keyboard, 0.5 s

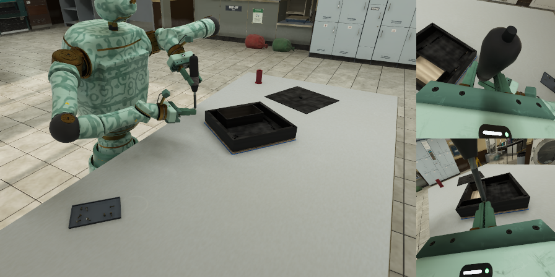R -64 499 1088, 89 19 42, 43 0 -90, 2. L -52 367 1091, 54 65 -54, -71 0 -71, 35. Base. Camera 1407, 0 50 87, 100 0 0

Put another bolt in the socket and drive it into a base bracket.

R> x2 L> r3 w1 x35
